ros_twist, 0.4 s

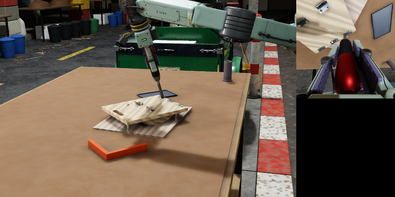R 773 105 186, -18 -33 -93, 33 -91 26, 29. Base. Camera 386 1511 483, 27 -92 -28, -96 -27 -2

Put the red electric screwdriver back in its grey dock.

twist: {linear: {x: -0.035, y: -0.069, z: 0.054}, angular: {x: 0.46, y: -0.25, z: 0.00}}
gripper: {position: 0.015}
cmd_vel: {linear: {x: 0.000, y: 0.000}, angular: {z: 0.000}}
